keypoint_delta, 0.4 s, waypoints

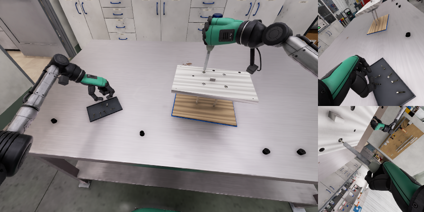R 176 196 534, -6 11 99, -98 16 -8, 0, tips 35 64 102, 20 38 67, 6 37 67, -9 33 63, -22 31 60. L -261 459 446, 9 98 -16, -92 2 -38, 4, tips 17 -33 106, 18 -61 108, 7 -44 74, -10 -40 66, -21 -40 60. Base. Head 6 39. Camera 490, -1 75 66, 100 2 0

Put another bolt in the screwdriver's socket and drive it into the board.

R500504500500501499500501499t499501499i501506491m500508493r498511491l499510488 L500500500504500501496500498t500500500i500500501m500500500r500500500l500500500 B500500500 E500500
